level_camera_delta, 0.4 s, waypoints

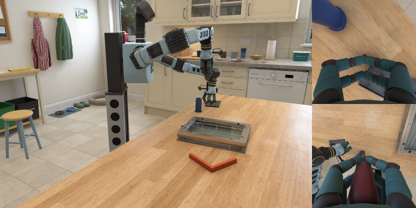R 292 209 1369, 12 97 21, -40 24 -89, 7, tips 19 -12 129, 19 12 129, -19 10 128, -19 -12 129. L 350 470 1556, -12 99 -10, -18 7 98, 0, tips 19 6 108, 19 -4 108, -19 -5 108, -19 5 108. Base. Camera 485, 0 28 96, 100 1 0

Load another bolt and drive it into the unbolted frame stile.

R500499500500500500493t498511495i503481490m503484492r503520490 L490480528474470538500t500491493i500514486m500514487r500486487 B500500500
